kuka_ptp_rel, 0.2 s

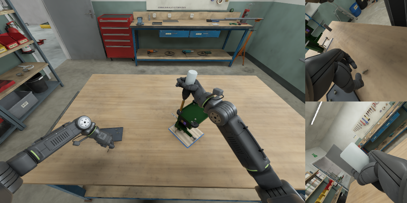R joints 20 34 -18 120 39 -27 96, 559 -108 381, 34 94 7, 94 -34 3, 0, tips 15 42 99, 17 45 104, 4 36 100, -11 40 102, -25 64 92. L joints 34 50 -53 82 97 -71 -90, 439 249 23, 1 0 -100, 22 98 0, 6, tips 15 -26 91, 15 -53 92, 6 -36 62, -8 -34 55, -18 -33 50. Torso joints 756. Base. Camera 136 1 670, 72 0 -69, 0 -100 0

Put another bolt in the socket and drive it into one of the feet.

R: PTP_REL {A1 -0.73, A2 0.56, A3 0.41, A4 -0.40, A5 1.26, A6 1.53, A7 0.07}
L: GRIP(6.5)
